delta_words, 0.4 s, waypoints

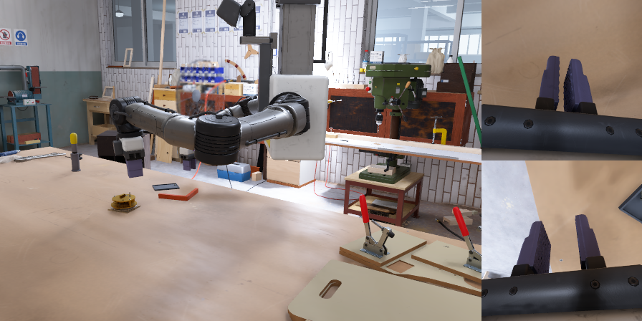R -243 485 1991, 0 100 0, -50 0 -87, 31. L -292 295 1144, 7 100 3, 37 0 -93, 10. Base. Camera 557, 0 22 98, 100 -1 0

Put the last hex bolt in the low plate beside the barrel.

R right 1 tipaway 0 L right 0 tipaway 0 B447434622
